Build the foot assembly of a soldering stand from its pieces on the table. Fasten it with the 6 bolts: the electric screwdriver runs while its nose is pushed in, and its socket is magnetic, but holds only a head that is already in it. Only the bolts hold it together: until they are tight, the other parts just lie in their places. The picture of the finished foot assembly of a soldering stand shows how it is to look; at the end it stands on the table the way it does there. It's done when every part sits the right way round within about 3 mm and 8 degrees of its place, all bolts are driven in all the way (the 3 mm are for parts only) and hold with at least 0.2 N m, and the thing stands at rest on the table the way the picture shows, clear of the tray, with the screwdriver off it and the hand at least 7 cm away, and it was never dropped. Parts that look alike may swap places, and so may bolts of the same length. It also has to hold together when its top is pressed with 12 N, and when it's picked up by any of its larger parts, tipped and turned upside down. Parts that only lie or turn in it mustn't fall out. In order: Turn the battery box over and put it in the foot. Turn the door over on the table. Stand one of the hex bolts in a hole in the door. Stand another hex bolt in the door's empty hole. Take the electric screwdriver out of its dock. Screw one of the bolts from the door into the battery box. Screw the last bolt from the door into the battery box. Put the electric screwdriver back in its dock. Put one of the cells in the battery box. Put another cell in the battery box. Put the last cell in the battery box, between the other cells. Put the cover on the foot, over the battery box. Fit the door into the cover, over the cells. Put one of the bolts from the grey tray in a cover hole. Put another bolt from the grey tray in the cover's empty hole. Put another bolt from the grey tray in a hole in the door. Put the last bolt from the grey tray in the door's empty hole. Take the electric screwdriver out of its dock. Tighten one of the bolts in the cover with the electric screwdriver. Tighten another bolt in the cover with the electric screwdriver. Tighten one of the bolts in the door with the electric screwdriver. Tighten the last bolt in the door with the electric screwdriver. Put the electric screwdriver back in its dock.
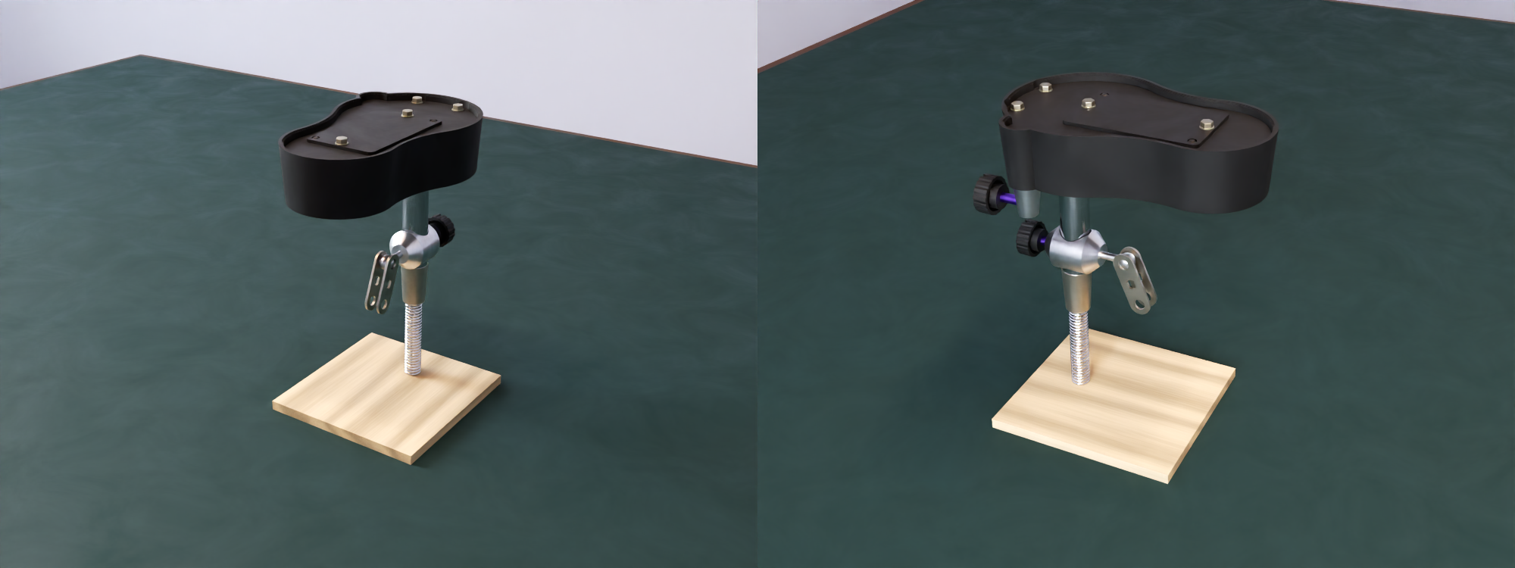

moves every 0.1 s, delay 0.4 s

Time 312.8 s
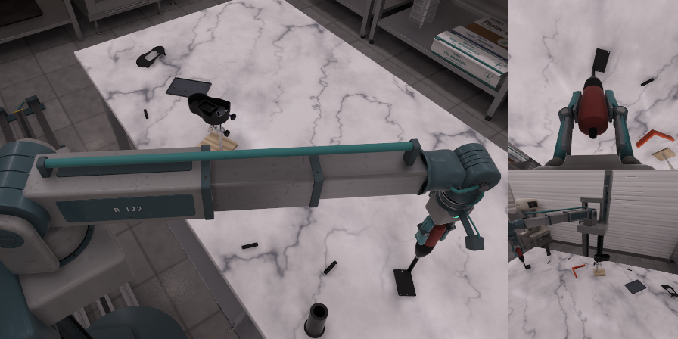C550 R595696372500600502403501478037e569638370

hold
hold
hold
hold
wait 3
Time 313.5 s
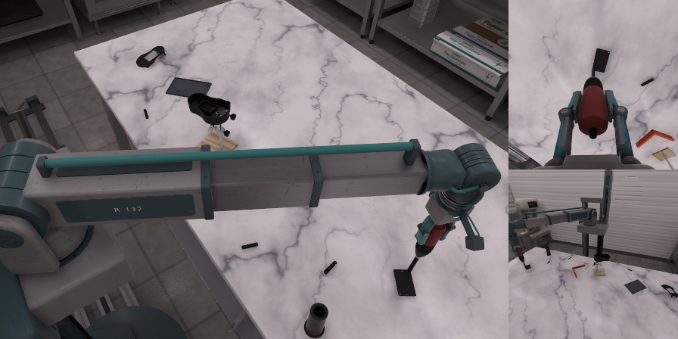C550 R595696372500600502403501478037e569638370

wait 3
R500497500
R500496500
R500493500
R499490500
R498487501
R494484504500499500500
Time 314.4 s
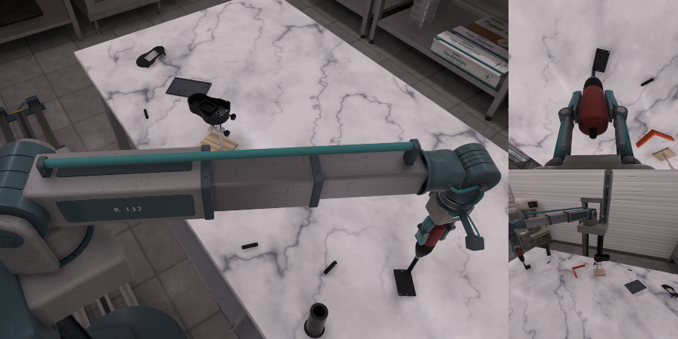C550 R595696372500600502403501478037e569637370

R487482511500498500500
R478480518500497500500
R468478527500495500500
R459476534500494500500
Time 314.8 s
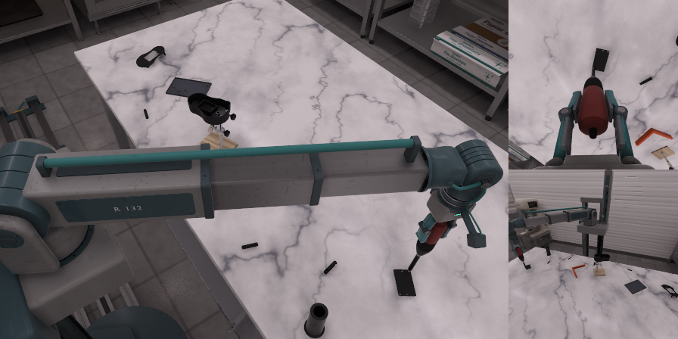C550 R594693372500600502403501477037e569635370

R452477539500493500500
R448478542500492500500
R446479543500492500500
R445479544501491500500
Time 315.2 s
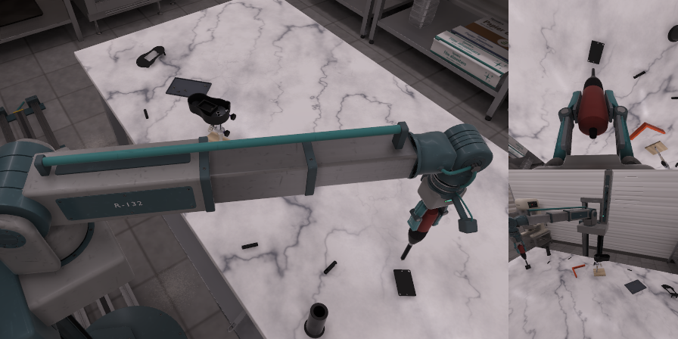C550 R584686381500600502404501472037e561629376

R444478544501491500500
R444477544501490500500
R444476545500490500500
R444477545500490501500
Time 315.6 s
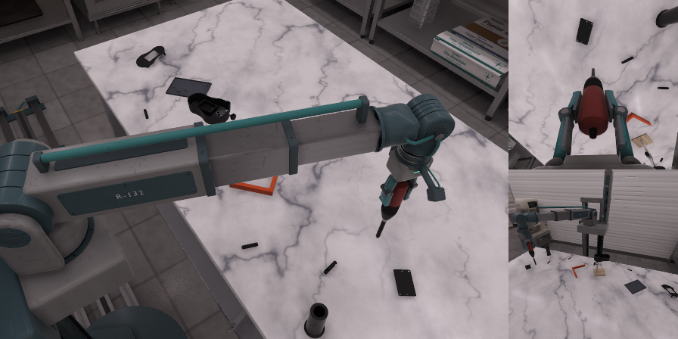C550 R568680394500600502407501464037e545624387

R444477545500490501500
R444477545500489501500
R445477544501488500500
R446476544501488500500
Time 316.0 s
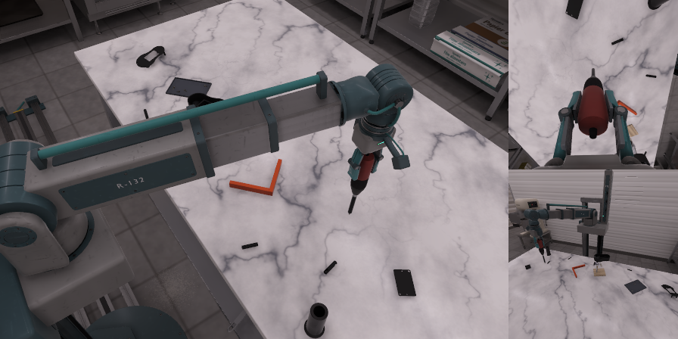C550 R553674406500600502410501456037e529618398

R446477544501488500500
R446476544500488500500
R446476545500487500500
R446476545500487500500
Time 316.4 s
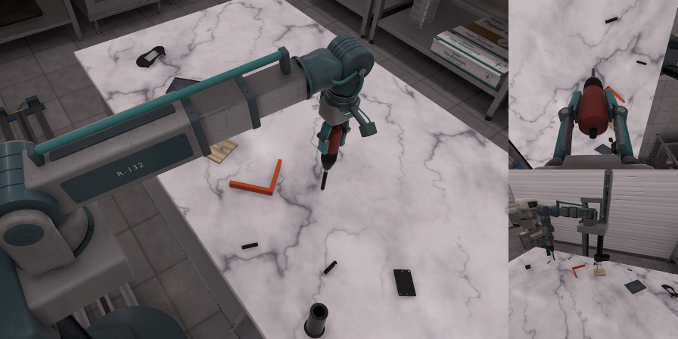C550 R534666422500600502417501444037e514613409

R446476545500486501500
R446477545501486501500
R445477544501486501500
R445478543501486500500
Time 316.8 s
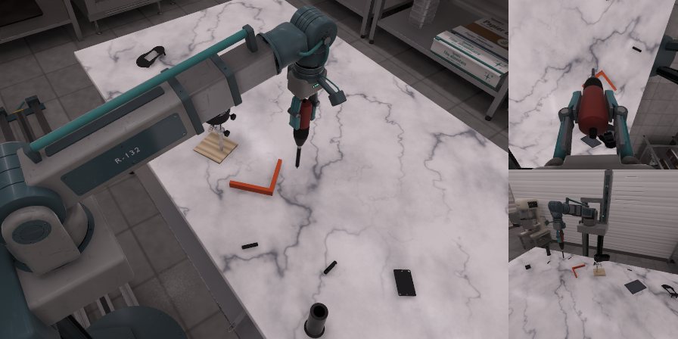C550 R520660434500600502424501435037e499607420

R445477542500486500500
R445477542500485500500
R445478543500485501500
R444480544501485501500
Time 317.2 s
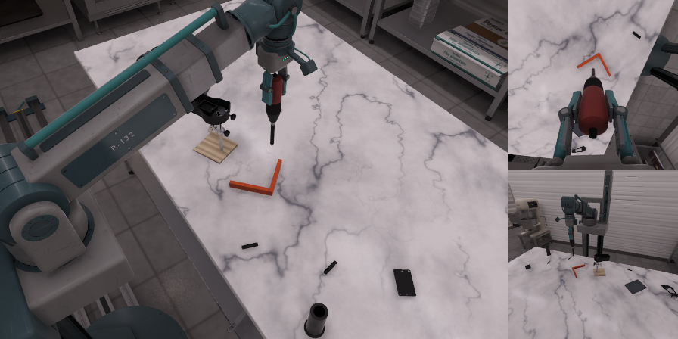C550 R503653448499600502435501424037e485602431

R444483545501485501500
R444485546501485501500
R443489546500485500500
R444494544500486500500
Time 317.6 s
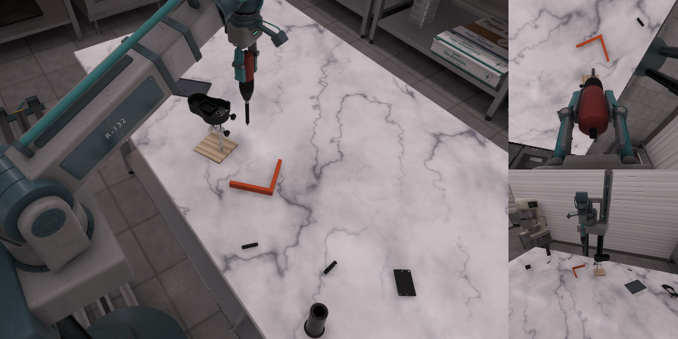C550 R487647461499600502447501415037e471596442

R450501539500487500500
R458508533500489501500
R470515525501492501500
R480520517
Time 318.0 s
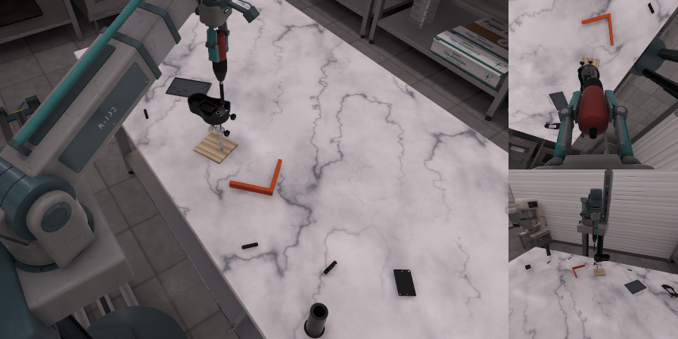C550 R469643475499600502462501408037e457593454

R489522510
R495522504500499500500
R499518501
R500513500
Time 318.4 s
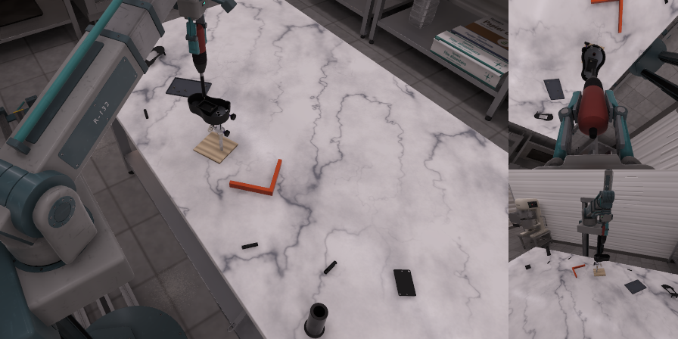C550 R458647484498600502471501404037e449596462

R500508500
R500504500
hold
R500500500
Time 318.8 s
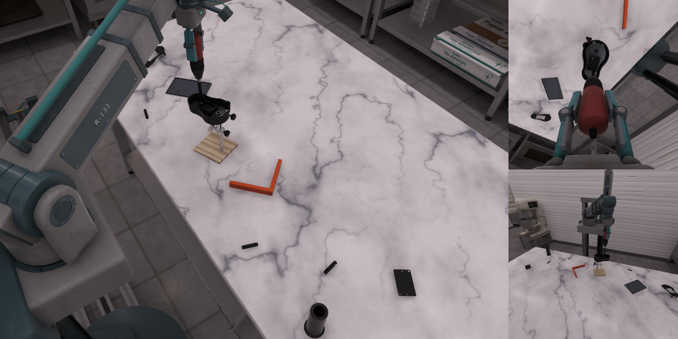C550 R457653485498600502472501404037e447602462

hold
hold
hold
hold
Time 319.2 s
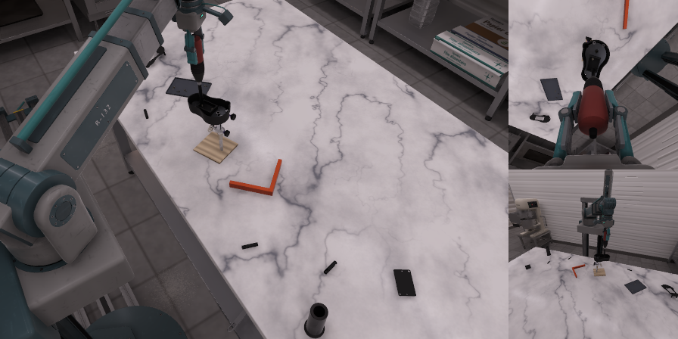C550 R457655485498600502472501404037e447603462

hold
hold
hold
hold
hold
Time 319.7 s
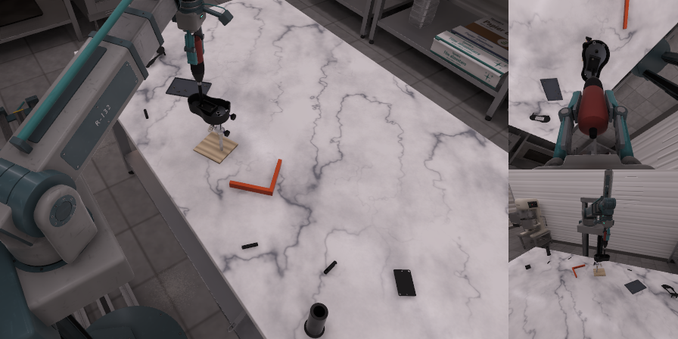C550 R457655485498600502472501404037e447603462

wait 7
R500499499
R500499498501500501500
hold
R500498498
hold
hold
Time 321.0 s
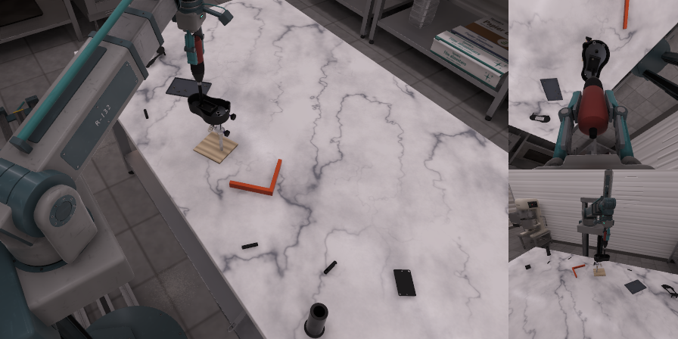C550 R457655485498600502472501404037e447603462

hold
hold
R500499500
hold
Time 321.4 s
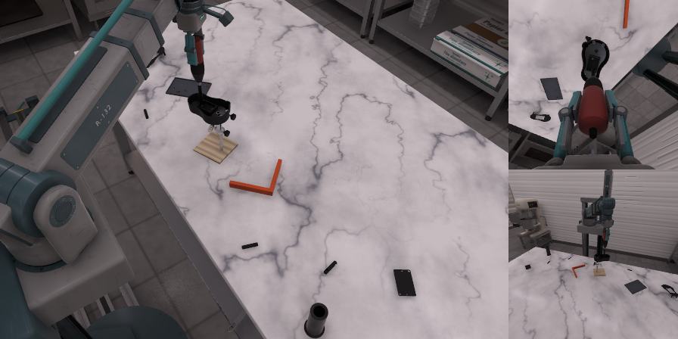C550 R457655484497600503472502404037e448603461

hold
R501499501499500500500
R501498502
hold
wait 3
